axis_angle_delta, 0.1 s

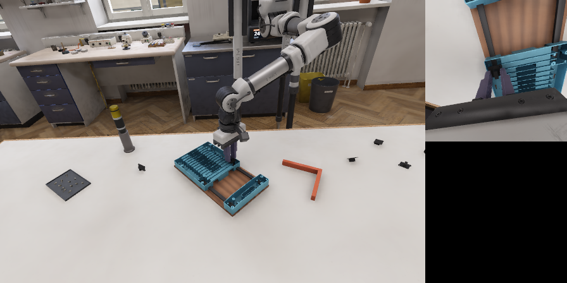R 738 -207 50, 0 -1 -100, 70 -71 1, 19. Base. Camera 1367 -194 573, -81 -9 -58, -5 100 -8

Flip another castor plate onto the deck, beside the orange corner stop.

gripper: 2.2
